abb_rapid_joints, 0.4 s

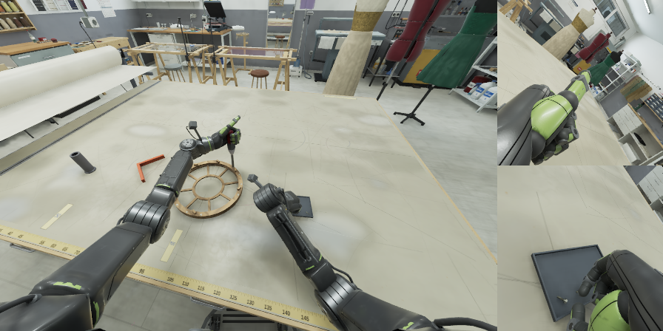R joints 18 2 -34 105 -30 -115 75, 435 -134 784, 1 -2 -100, 56 -83 2, 2, tips 18 35 106, 18 59 108, 6 43 74, -10 40 66, -21 39 59. L joints 51 8 -20 44 108 -55 0, 657 12 975, -17 -98 -4, -98 18 -5, 0, tips 65 -95 79, 23 -33 64, 5 -30 64, -11 -30 65, -28 -45 76. Torso joints 394. Base. Head 0 45. Camera 103 0 1365, 71 0 -71, 0 -100 0
T_ROB_R: MoveAbsJ [17.7,1.7,-34.5,105.2,-30.0,-115.2,74.8], vmax, fine, tool0;
T_ROB_R: g_MoveTo 1.7;
T_ROB_R: Set_thumb [18.0,34.6,106.5];
T_ROB_R: Set_index [18.3,59.4,107.8];
T_ROB_R: Set_middle [6.2,43.1,73.6];
T_ROB_R: Set_ring [-10.0,39.8,65.6];
T_ROB_R: Set_little [-21.1,39.1,59.4];
T_ROB_L: MoveAbsJ [51.1,7.9,-19.6,44.4,108.1,-55.3,-0.4], vmax, fine, tool0;
T_ROB_L: g_MoveTo 0.0;
T_ROB_L: Set_thumb [65.0,-95.5,79.4];
T_ROB_L: Set_index [22.7,-32.8,64.1];
T_ROB_L: Set_middle [5.1,-30.5,64.4];
T_ROB_L: Set_ring [-11.0,-30.0,64.9];
T_ROB_L: Set_little [-28.5,-44.6,75.5];
Set_torso [394.1];
Set_base [0.0,0.0,0.0];
Set_head [0.0,45.1];

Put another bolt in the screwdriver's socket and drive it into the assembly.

T_ROB_R: MoveAbsJ [17.8,1.6,-34.5,105.1,-30.0,-115.2,74.8], vmax, fine, tool0;
T_ROB_R: g_MoveTo 1.6;
T_ROB_R: Set_thumb [18.0,34.6,106.4];
T_ROB_R: Set_index [18.2,59.3,107.8];
T_ROB_R: Set_middle [6.2,43.2,73.5];
T_ROB_R: Set_ring [-10.0,39.8,65.7];
T_ROB_R: Set_little [-20.9,39.1,59.5];
T_ROB_L: MoveAbsJ [50.7,7.6,-19.2,43.3,108.4,-55.7,-1.6], vmax, fine, tool0;
T_ROB_L: Set_thumb [64.2,-96.2,79.2];
T_ROB_L: Set_index [22.4,-35.9,60.7];
T_ROB_L: Set_middle [4.9,-34.8,58.2];
T_ROB_L: Set_ring [-11.4,-33.2,59.4];
T_ROB_L: Set_little [-28.8,-45.0,74.0];
Set_base [0.1,0.0,0.0];
